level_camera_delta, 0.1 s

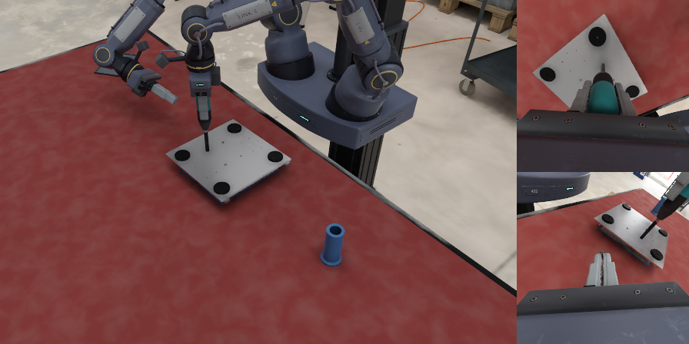R -246 787 1190, 83 39 -39, -21 -44 -88, 2. L -132 697 1007, 0 100 0, -5 0 100, 35. Base. Camera 872, 0 67 74, 100 0 0

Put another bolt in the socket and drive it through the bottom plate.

R512498484510506486498 L500504500500500500466 B500500500
